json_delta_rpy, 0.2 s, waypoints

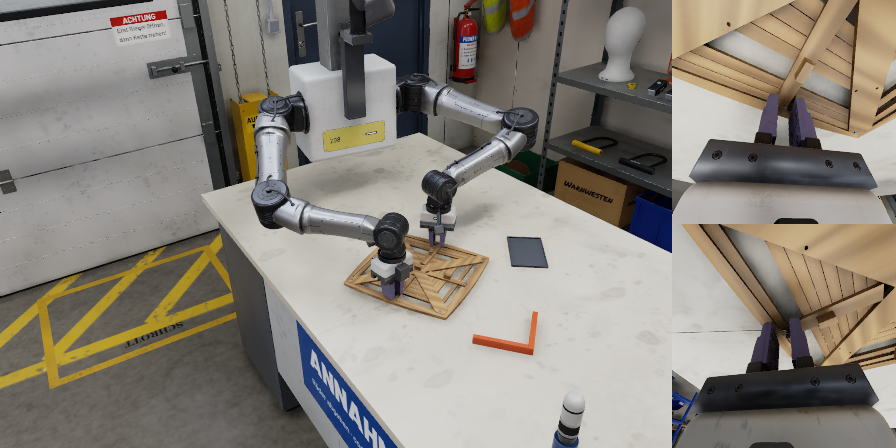R 616 -110 30, 0 0 -100, -32 95 0, 18. L 455 105 31, 0 0 -100, -61 -79 0, 17. Base. Camera 1651 -568 896, -82 26 -51, 33 94 -6

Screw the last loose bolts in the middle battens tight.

{"right": {"position": {"x": 0.0, "y": 0.1, "z": 0.0}, "rotation": {"roll": 0.0, "pitch": 0.0, "yaw": 28.0}}, "left": {"rotation": {"roll": 0.0, "pitch": 0.0, "yaw": 28.0}}}
